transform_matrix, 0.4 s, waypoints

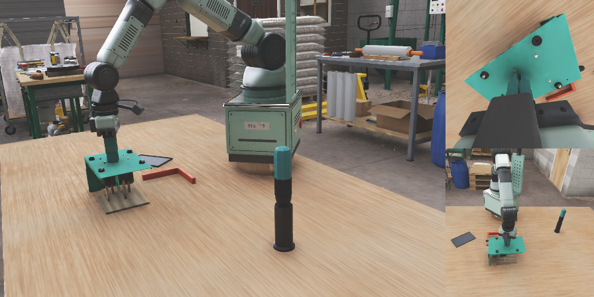R 347 372 136, 0 -1 -100, 40 -91 0, 6. Camera -294 1335 479, 30 -91 -29, -95 -30 -5
matrix: 0.915 0.404 -0.003 0.347 0.404 -0.915 -0.005 0.372 -0.005 0.004 -1.000 0.136; gripper: 0.006

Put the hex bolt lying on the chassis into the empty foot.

matrix: 0.819 0.573 -0.001 0.345 0.573 -0.819 -0.005 0.373 -0.004 0.003 -1.000 0.145; gripper: 0.013
